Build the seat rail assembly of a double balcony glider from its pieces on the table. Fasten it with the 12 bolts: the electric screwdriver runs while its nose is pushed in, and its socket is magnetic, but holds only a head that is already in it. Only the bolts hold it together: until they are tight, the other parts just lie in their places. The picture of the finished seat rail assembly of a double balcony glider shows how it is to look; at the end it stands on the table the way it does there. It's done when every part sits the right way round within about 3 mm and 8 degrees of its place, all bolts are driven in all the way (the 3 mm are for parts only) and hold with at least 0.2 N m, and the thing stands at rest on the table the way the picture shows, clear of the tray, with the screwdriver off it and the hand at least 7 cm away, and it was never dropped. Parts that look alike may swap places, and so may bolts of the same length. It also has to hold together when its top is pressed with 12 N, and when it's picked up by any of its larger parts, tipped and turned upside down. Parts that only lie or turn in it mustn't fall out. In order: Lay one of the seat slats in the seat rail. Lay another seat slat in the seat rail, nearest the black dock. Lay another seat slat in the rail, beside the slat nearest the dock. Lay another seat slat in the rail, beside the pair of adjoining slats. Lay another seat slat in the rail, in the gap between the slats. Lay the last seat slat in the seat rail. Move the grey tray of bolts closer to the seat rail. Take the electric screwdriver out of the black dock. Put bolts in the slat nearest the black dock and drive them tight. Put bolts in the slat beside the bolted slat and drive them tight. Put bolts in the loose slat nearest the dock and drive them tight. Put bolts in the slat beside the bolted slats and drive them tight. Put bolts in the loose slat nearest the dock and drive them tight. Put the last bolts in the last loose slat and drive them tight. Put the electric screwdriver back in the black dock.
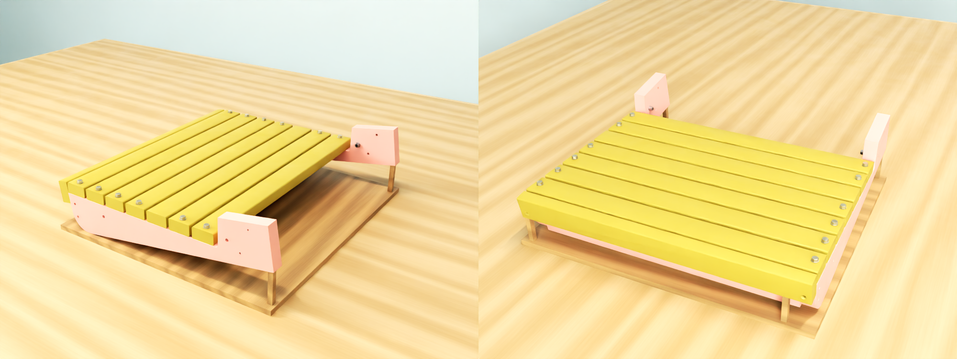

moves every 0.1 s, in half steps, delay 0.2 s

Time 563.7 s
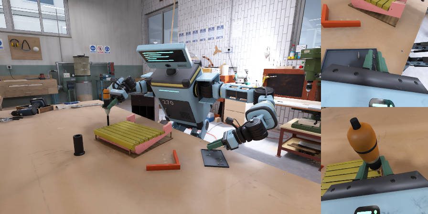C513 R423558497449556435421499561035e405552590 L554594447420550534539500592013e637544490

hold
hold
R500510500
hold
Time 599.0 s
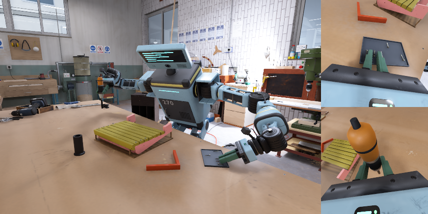C513 R400545551481557420403499522035e406540668 L560598423416550521524499597013e627549482

L500500500500500500487
hold
hold
hold
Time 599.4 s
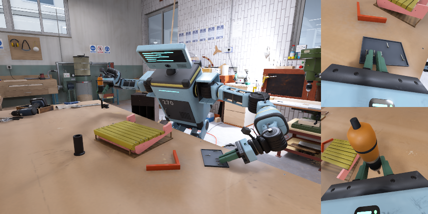C513 R400545551481557420403499522035e406540667 L560598423416550521524499597006e627549482

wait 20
L500496500
L500482500
L497462500497502498500
L484440508493504492500
L468430516491506486500
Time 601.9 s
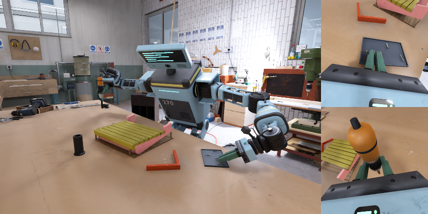C513 R400545551481557420403499522035e406540667 L560595423416550521524499597006e628548483

L451438521487510477500
L442450523482514474500
L441462528481514473500
L443470532481512473500
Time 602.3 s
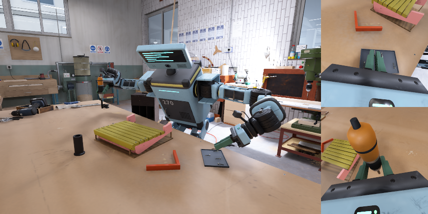C513 R400545551481557420403499523035e406540667 L551582426425563521530504595006e628543482

L440478535481514473500
L442482533482514471500
L440486529482514471500e454478475
Re500500500 L441486528481514473500
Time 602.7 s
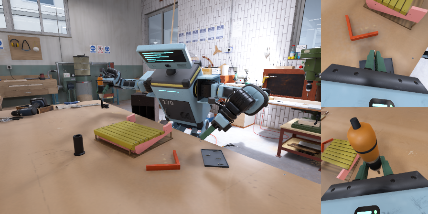C513 R400545551481557420403499523035e406540667 L538576433442580518542510590006e622540478

L441488528481512473500e442478473
Re498504499 L442492529482512471500
L438490531481514473500e428472475
Re498504499 L438496531482514471500
